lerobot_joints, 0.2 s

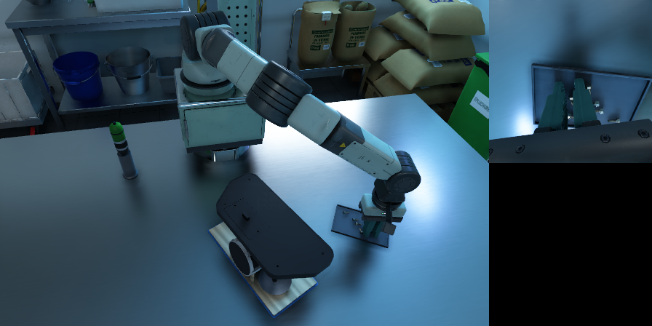R joints -11 82 52 75 -70 56 -88, 449 332 775, 0 0 -100, -26 -97 0, 14. Camera 883 -114 1517, -70 16 -69, 20 98 2
{"j1.pos": -11.0, "j2.pos": 82.3, "j3.pos": 52.2, "j4.pos": 74.9, "j5.pos": -69.5, "j6.pos": 56.3, "j7.pos": -88.1, "grip.pos": 15}

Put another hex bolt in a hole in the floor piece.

{"j1.pos": -11.1, "j2.pos": 82.4, "j3.pos": 52.1, "j4.pos": 74.6, "j5.pos": -69.6, "j6.pos": 56.3, "j7.pos": -88.2, "grip.pos": 15}
